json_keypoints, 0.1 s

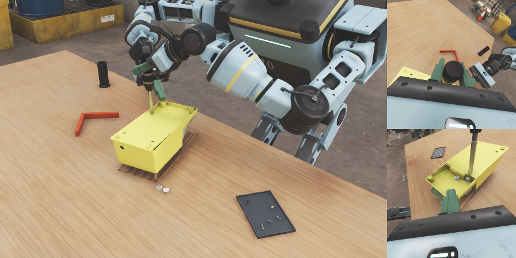R 453 -192 127, 30 83 -47, 95 -33 2, 0. L 562 -148 270, 28 -82 -50, -89 -41 18, 33. Base. Camera 1160 668 656, -61 -61 -51, -71 70 0
{"right": {"points": [417.4, -291.3, 184.1, 443.6, -188.6, 127.1, 462.5, -195.1, 127.6]}, "left": {"points": [528.2, -49.6, 330.1, 538.3, -158.9, 275.0, 585.3, -137.2, 265.7]}, "base": [0.0, 0.0, 0.000]}

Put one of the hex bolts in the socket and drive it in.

{"right": {"points": [419.7, -289.9, 169.2, 443.1, -189.0, 107.8, 462.1, -195.4, 107.8]}, "left": {"points": [537.5, -46.2, 322.9, 560.9, -148.4, 263.7, 579.2, -139.7, 259.5]}, "base": [0.0, 0.1, 0.000]}
